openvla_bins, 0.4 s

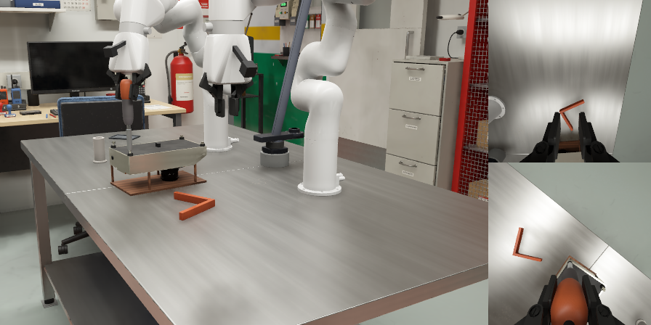R -316 -194 1425, -9 99 -5, -94 -7 34, 34. L -37 -127 1155, 0 97 23, -87 11 -48, 25. Camera 439, 0 -97 -23

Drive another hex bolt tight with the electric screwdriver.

128 133 130 128 128 128 1 129 128 128 128 128 128 72
